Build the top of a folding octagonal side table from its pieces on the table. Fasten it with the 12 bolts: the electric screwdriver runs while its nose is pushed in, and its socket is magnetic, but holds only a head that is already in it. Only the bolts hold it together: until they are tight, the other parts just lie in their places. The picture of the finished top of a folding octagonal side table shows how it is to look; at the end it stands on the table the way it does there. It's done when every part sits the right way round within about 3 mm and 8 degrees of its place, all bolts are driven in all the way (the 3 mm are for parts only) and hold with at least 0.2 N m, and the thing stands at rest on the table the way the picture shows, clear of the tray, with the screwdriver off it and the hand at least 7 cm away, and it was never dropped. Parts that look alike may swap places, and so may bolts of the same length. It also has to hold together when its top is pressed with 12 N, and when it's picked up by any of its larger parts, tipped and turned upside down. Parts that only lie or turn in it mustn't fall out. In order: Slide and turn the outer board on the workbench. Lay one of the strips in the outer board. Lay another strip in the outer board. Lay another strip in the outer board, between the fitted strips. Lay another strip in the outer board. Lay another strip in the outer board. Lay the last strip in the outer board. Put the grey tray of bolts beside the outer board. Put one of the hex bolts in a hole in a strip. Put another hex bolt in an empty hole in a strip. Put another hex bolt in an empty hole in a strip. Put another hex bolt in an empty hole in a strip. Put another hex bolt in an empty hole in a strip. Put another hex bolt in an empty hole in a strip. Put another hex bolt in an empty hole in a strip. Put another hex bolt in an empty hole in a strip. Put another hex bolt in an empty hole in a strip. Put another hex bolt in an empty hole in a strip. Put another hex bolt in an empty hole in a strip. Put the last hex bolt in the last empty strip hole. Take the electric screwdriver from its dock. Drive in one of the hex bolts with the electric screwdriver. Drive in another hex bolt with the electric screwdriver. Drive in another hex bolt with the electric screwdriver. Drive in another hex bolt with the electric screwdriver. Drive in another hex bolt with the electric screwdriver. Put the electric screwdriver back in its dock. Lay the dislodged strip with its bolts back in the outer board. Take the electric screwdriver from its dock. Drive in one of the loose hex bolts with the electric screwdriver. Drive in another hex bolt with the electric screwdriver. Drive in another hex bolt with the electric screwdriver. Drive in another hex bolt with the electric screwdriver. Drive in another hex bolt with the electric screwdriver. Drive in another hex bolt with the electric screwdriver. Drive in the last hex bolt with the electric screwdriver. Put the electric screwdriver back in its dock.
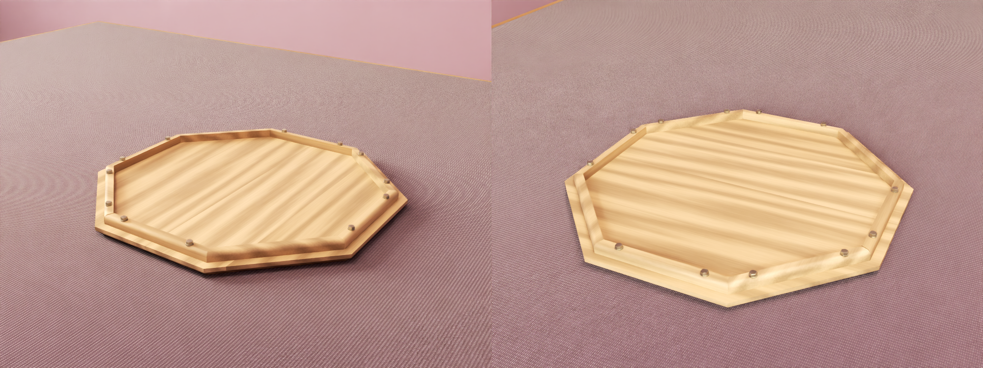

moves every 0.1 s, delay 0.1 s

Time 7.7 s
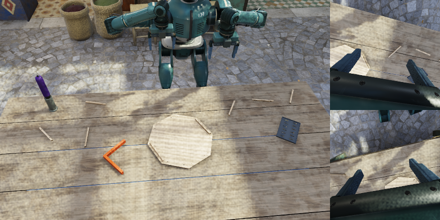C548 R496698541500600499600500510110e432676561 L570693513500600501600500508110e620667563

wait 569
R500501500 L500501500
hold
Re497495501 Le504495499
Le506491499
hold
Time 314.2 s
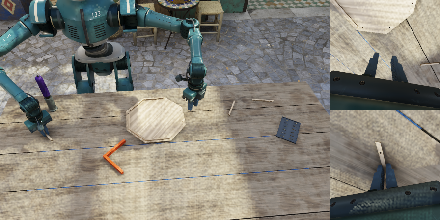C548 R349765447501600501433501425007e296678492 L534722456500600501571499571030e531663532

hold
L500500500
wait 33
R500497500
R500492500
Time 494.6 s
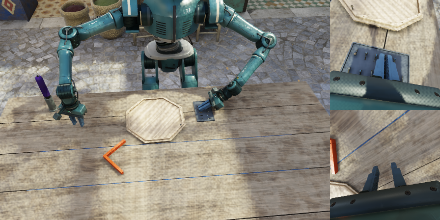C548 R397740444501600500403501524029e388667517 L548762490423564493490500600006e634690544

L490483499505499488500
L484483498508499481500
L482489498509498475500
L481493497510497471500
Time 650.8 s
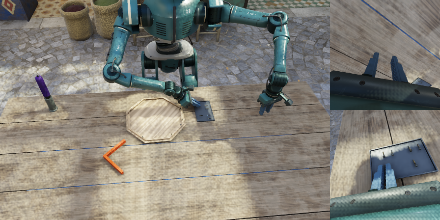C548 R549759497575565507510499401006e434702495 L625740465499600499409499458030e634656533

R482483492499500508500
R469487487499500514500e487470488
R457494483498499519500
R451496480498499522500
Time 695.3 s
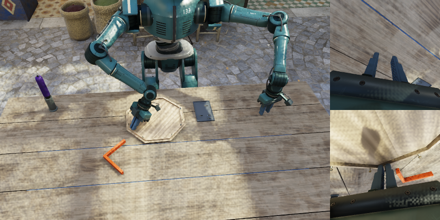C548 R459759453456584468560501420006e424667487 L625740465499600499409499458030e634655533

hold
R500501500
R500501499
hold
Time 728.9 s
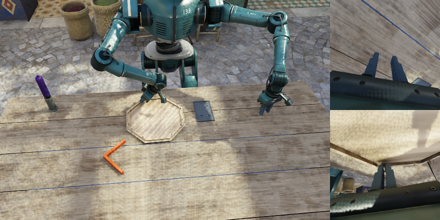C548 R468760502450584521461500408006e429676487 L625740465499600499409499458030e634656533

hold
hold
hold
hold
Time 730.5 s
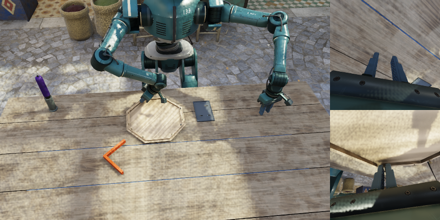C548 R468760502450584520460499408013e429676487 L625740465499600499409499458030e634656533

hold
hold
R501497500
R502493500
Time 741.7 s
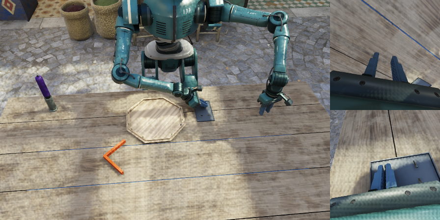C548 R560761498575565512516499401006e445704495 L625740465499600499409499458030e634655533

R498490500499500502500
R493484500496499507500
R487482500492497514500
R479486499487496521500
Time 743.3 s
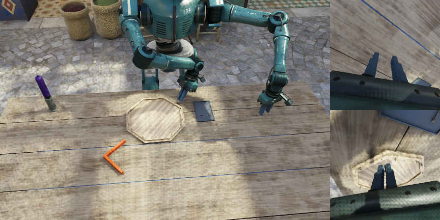C548 R519753496457585468560500420006e478673487 L625740465499600499409499458030e634655533

R497513501
R500510501
R500505500
R500502500
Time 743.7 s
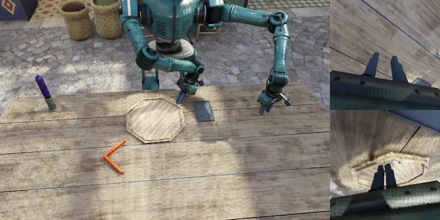C548 R518757496456584468560500420006e480675488 L625740465499600499409499458030e634655533

hold
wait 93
R500501500
R500502500
R499503500
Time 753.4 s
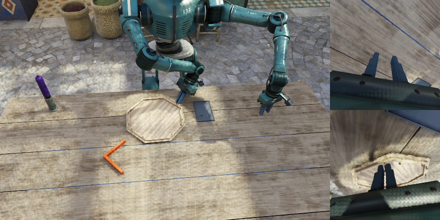C548 R518757496456584468560500420006e480676488 L625740465499600499409499458030e634655533

R499503500
R500502500
R501502500
hold
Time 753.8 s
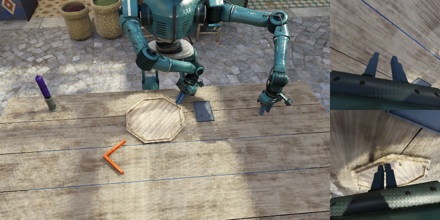C548 R518758496456584468560500420006e480676488 L625740465499600499409499458030e634655533

R500501500
hold
hold
R501500500
R501500501
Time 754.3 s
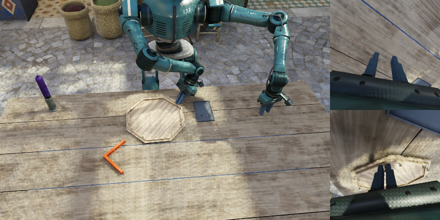C548 R518758496456584468560500420006e480676488 L625740465499600499409499458030e634655533

R500500501
hold
R499500500
R499500499
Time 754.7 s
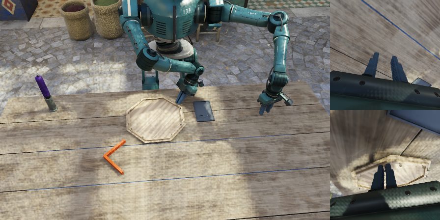C548 R518758496457584468560500420006e480676488 L625740465499600499409499458030e634655533

hold
R500501500
R501502500
hold
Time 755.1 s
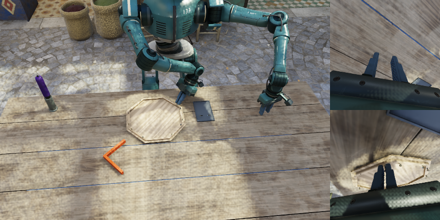C548 R518759496456584468560500420006e480677488 L624740465499600499409499458030e634655533

R500502500
hold
R500502500
R500502500
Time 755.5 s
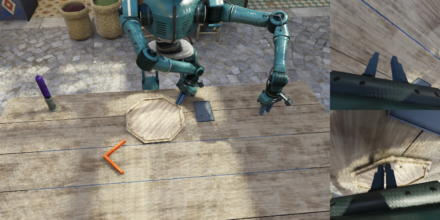C548 R518759496456584468560500420006e480677488 L624740465499600499409499458030e634655533

R500502500
R500502500
hold
hold
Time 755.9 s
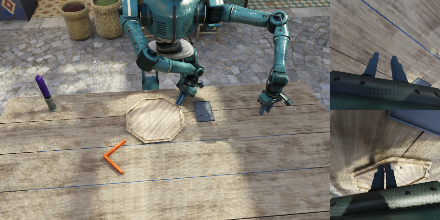C548 R518760496456584468560500420006e480677489 L625740465499600499409499458030e634655533

hold
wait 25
R500500500500500500515
R500500500500500500507
hold
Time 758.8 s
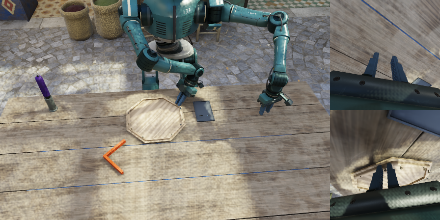C548 R518760496456584468560500420013e480677489 L625740465499600499409499458030e634655533

hold
R500498500
R500494501
R503488500501501498500
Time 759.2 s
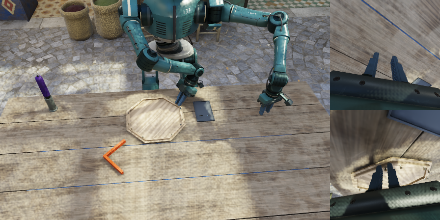C548 R519759496457584468560500420013e480677488 L625740465499600499409499458030e634655533

R508481498502502493500
R513481494504503485500
R519489490506505476500
R524496487507506470511
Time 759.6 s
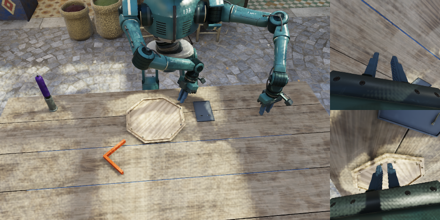C548 R524753494473593474556493417013e472673485 L625740465499600499409499458030e634655533

R526500487509507467500
R527500486511507467500
R527499485513508467500
R527499486514508467500
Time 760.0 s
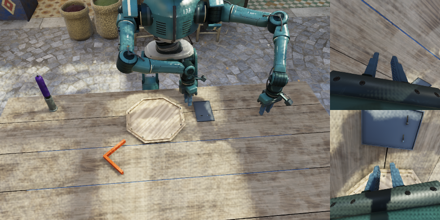C548 R537751488523597492538483409024e453678483 L625740465499600499409499458030e634655533

R526499487515507468500
R526498487516506469500
R525497486518506470500
R522500487517505473500
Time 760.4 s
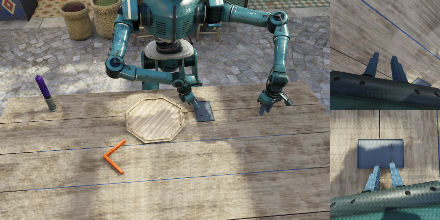C548 R547750483557582507525491404024e440690488 L624740465499600499409499458030e634655533

R517506489513504478500
R512511493509503485500
R506514497504501492500
R502513500501500497500
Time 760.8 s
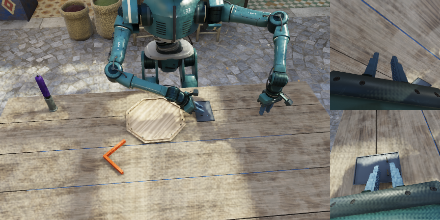C548 R552754480575565515521499402024e439701494 L625740465499600499409499458030e634655533

R500509501
R500504501
hold
hold
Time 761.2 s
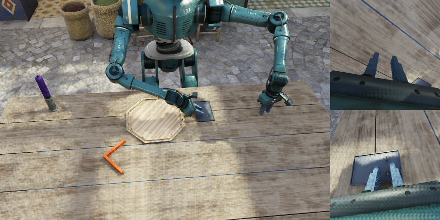C548 R552756480575565515520499402024e440702495 L625740465499600499409499458030e634655533

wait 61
R500502499500500500487
R499507499500501500500
R499511500
R499512501
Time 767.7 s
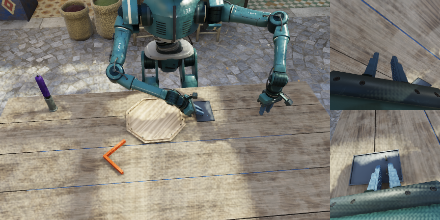C548 R551758479575565514520499402011e440703495 L625740465499600499409499458030e634655533

R500510501
R500509500
R500506499
hold
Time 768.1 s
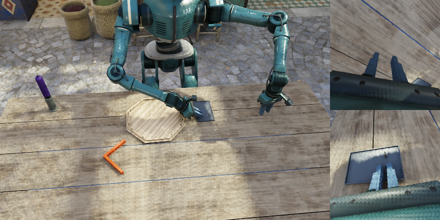C548 R551762480575565514520499402011e441705496 L625740465499600499409499458030e634655533

hold
R500501500500500501489
hold
R500501500500500500500
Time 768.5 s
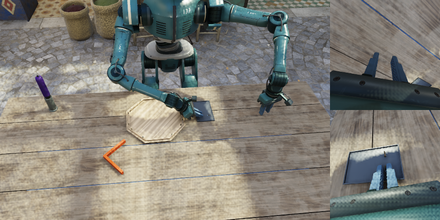C548 R551762480575565514520499402006e441705496 L624740465499600499409499458030e634655533

hold
hold
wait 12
R500500500
R500496500
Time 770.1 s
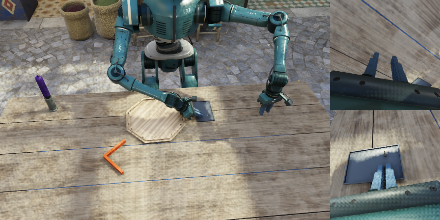C548 R551762480575565514520499402006e441705496 L625740465499600499409499458030e634655533

R496490500501501502500
R487484500503502506500
R475483501506503511500
R461487503509505517500
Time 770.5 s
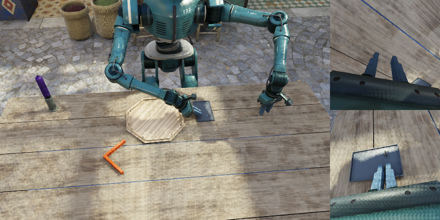C548 R544756480568572516515507401006e437699493 L625740465499600499409499458030e634655533

R450492504512507522500
R444495505513507524500
R443495507513508525500e481470494
R443496506511509526500
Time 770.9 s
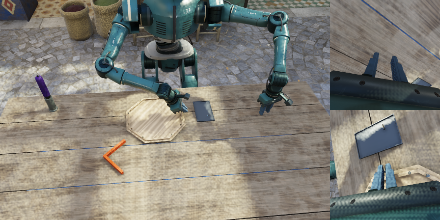C548 R524754482546586522501524403006e427687491 L624740465499600499409499458030e634655533

R443497505510509526500
R443498505509509526500
R443498505507510527500
R443499505505510527500
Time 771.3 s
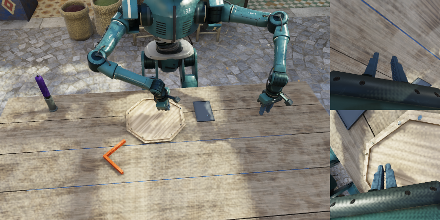C548 R497753484512595529473531409006e421678490 L624740465499600499409499458030e634655533

R442499505504510527500
R441497505503510528500
R441495506501510528500e492484501
R441494505500510528500
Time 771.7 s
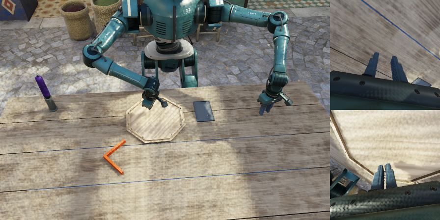C548 R472752486480593532450518416006e417672491 L625740465499600499409499458030e634656533

R445495504499510526500
R455500503499508522500
R468507503499505516500
R484512502500502509500
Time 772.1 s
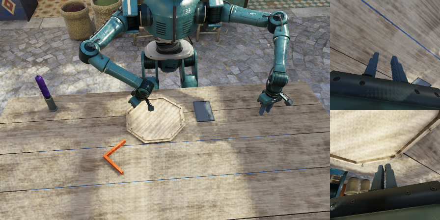C548 R456752487460585534439502421006e415670492 L624740465499600499409499458030e634656533

R495514501
R500511500
R501506500
R501503500
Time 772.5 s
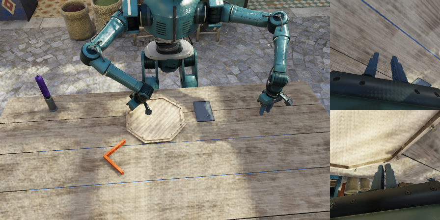C548 R455757487458584534438501421006e416672491 L625740465499600499409499458030e634656533

hold
hold
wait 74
R500500500500501499500
R500501500501501499500
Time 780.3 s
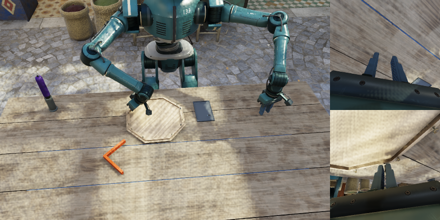C548 R455757487458584534438501421006e416672491 L625740465499600499409499458030e634656533

R500502500501500498500
R500502500501500498500
R500502500
hold
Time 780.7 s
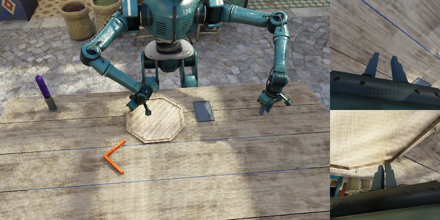C548 R455758487460585535438503422006e416673492 L624740465499600499409499458030e634656533

R500502500
hold
hold
R499501501
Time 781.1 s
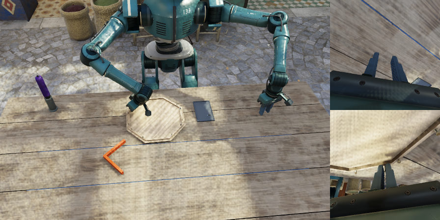C548 R455758487460585535438503422006e416673492 L625740465499600499409499458030e634656533

R499501500
hold
R500500499
R501500499
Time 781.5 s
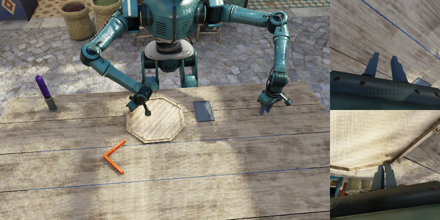C548 R455759487460585535438504422006e416673492 L625740465499600499409499458030e634656533

R501501500
hold
R499501501
hold
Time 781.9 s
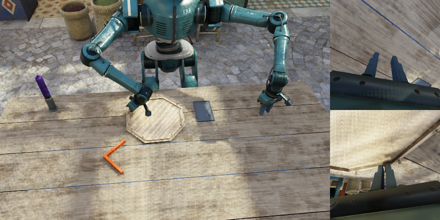C548 R455759487460585535438503422006e416673492 L625740465499600499409499458030e634656533

hold
hold
hold
R500501499
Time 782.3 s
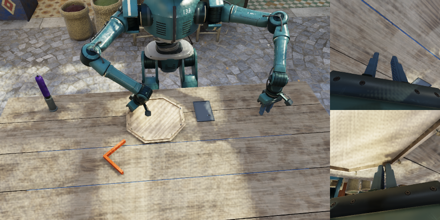C548 R455759487460585535438503422006e416673492 L625740465499600499409499458030e634656533

R500502499
R500502500
R500502500
hold
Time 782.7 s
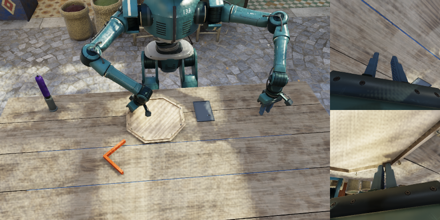C548 R455760487460585535438503422006e416674492 L625740465499600499409499458030e634656533

R500501500
R500501500
hold
R500501500
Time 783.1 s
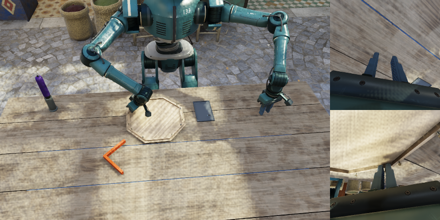C548 R455760487460585535438503422006e416674492 L625740465499600499409499458030e634656533

hold
hold
hold
hold
